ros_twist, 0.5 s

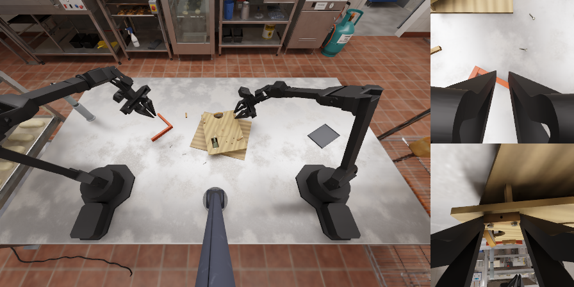R 437 -111 810, -10 70 -71, -99 -13 1, 33. L 342 284 915, -15 -41 -90, -94 34 0, 12. Head 0 60. Camera -93 0 1412, 50 0 -87, 0 -100 0

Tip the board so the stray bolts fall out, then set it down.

right_twist: {linear: {x: 0.000, y: 0.000, z: 0.000}, angular: {x: 0.00, y: 0.00, z: 0.00}}
right_gripper: {position: 0.048}
left_twist: {linear: {x: 0.001, y: 0.000, z: -0.001}, angular: {x: 0.00, y: 0.00, z: 0.01}}
left_gripper: {position: 0.012}
head: {pan: 0.00, tilt: 0.00}
